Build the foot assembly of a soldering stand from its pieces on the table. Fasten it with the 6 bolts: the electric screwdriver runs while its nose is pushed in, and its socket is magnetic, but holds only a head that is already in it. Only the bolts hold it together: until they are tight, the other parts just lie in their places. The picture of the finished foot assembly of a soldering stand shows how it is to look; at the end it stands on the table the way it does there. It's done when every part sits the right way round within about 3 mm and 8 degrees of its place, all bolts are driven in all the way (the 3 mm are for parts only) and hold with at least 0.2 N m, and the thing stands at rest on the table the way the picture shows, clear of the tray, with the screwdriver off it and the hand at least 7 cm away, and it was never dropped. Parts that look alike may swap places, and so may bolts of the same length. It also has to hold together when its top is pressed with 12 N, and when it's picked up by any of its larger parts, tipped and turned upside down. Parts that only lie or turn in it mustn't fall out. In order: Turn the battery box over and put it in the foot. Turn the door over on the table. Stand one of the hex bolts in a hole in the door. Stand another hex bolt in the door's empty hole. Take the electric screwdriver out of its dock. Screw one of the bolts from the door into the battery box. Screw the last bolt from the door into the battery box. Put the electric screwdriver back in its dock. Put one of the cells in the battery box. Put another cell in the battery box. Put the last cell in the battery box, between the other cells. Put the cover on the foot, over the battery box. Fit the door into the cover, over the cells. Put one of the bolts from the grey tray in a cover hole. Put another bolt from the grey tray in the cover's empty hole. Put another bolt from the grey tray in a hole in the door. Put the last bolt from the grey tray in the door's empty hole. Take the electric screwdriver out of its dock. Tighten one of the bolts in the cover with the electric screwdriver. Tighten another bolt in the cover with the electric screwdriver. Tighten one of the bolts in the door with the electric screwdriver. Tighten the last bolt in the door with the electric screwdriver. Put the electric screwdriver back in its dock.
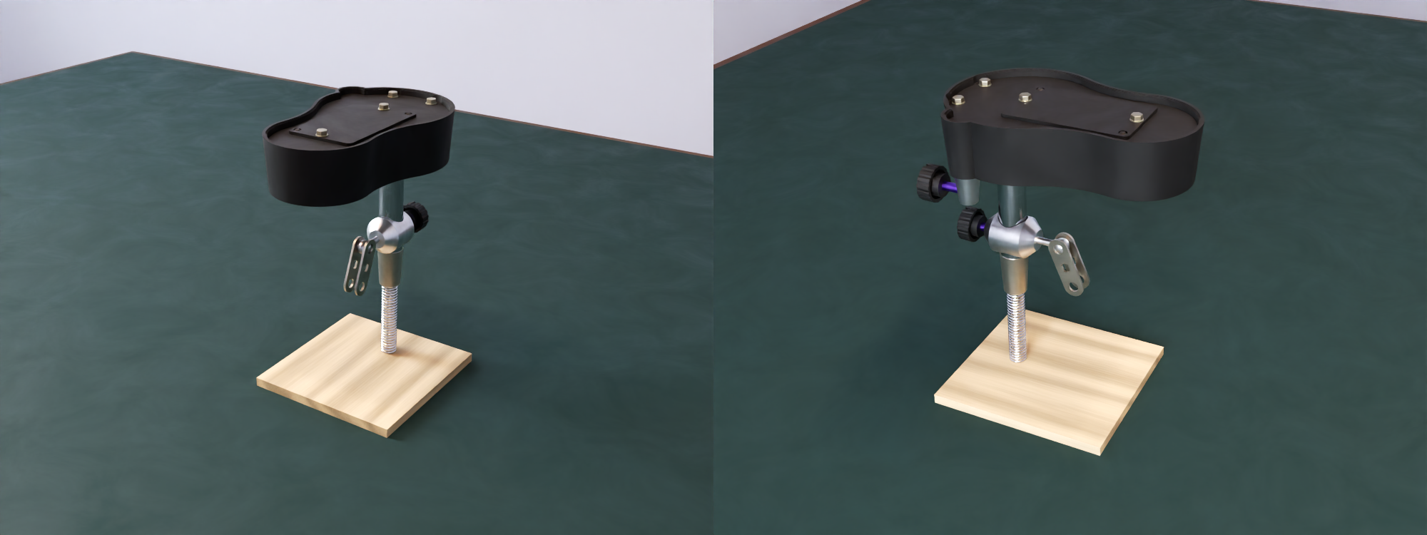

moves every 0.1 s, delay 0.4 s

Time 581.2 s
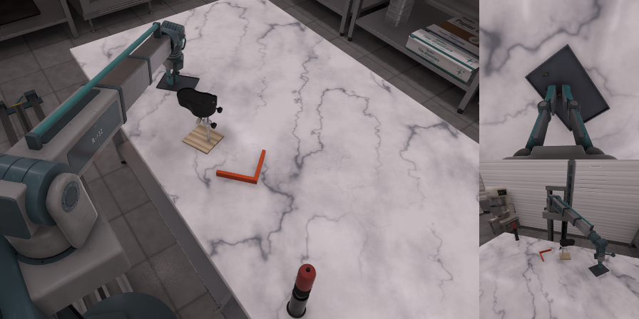C550 R430734555486598514575501567010e434672522

hold
hold
hold
hold
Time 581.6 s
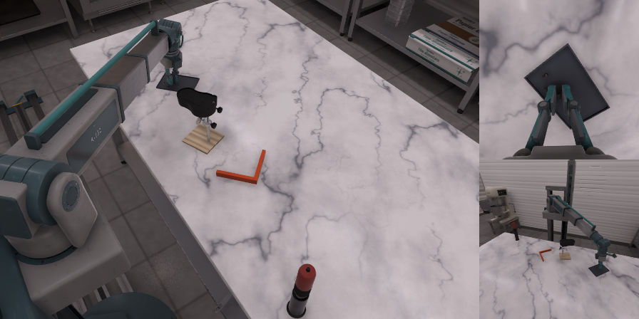C550 R429735555491599508575501566010e430672526

R500500499
hold
hold
hold
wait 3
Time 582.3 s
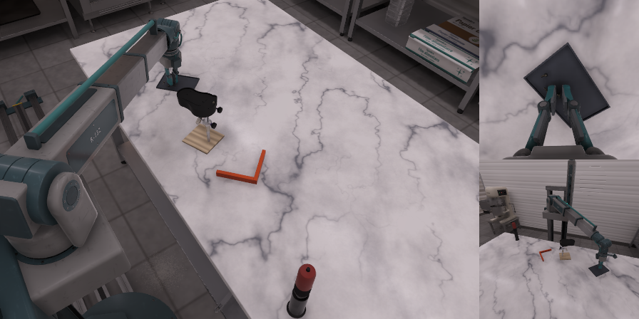C550 R429735555493600506575501566010e430672527

R500500500500499499500
R500500501501498499500
R500500501501498498500
hold
R500500500
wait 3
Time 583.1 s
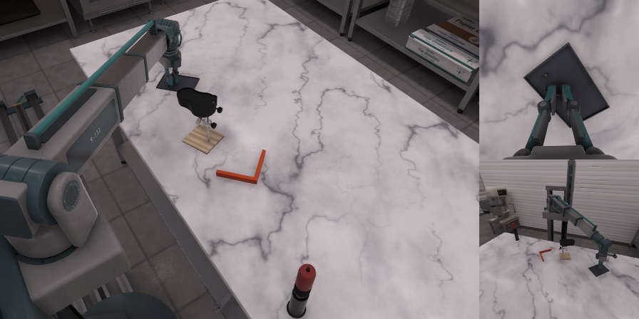C550 R429735555494600507574500567010e429672527

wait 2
R500501500
R500503500
R500506500
R500507500
R500506500
hold
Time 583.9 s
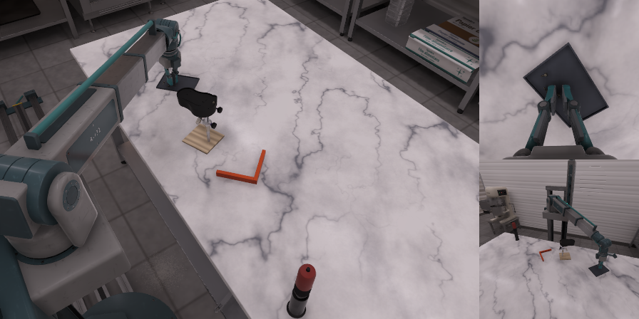C550 R429735555495600507574499567010e429672526

hold
R500500500
hold
hold
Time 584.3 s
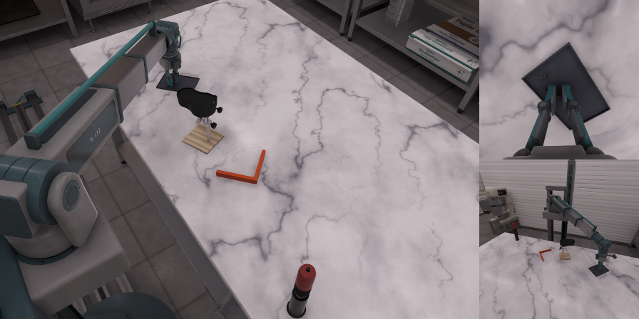C550 R429737555495600507574499567010e429674527

hold
hold
hold
R500500500500500500489
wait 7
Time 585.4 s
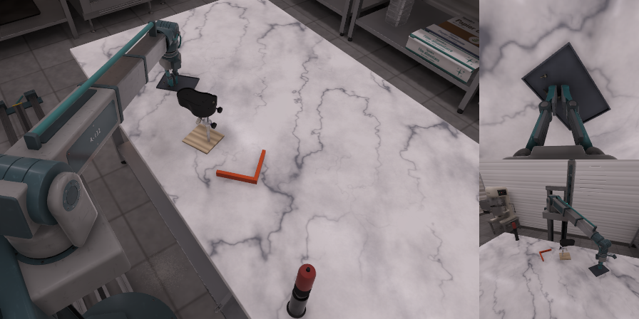C550 R429737555495600507574499567006e429674527

hold
hold
hold
hold
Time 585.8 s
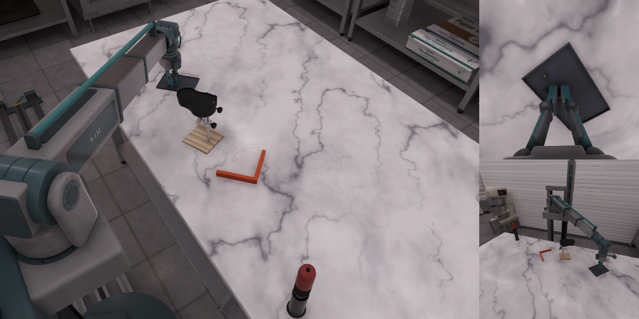C550 R429737555495600507574499567006e429674527

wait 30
R500499500
R500498500
R500496500
R500493500
R500489499
R502485498501500501500
R505480493502499504500
R509476485503499507500
R515471475506498512500
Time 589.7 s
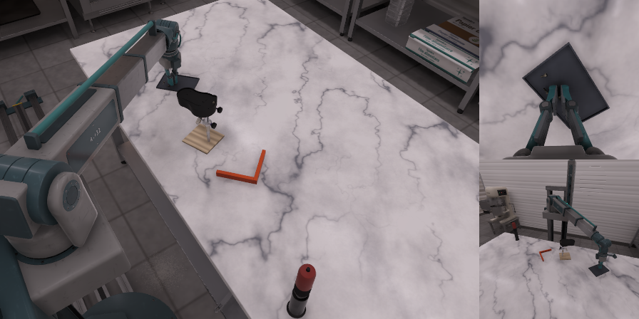C550 R429735555495600507574499567006e429672526

R520467465508498516500
R525462459511498520500
R528458456513498521500
R530457455514499522500
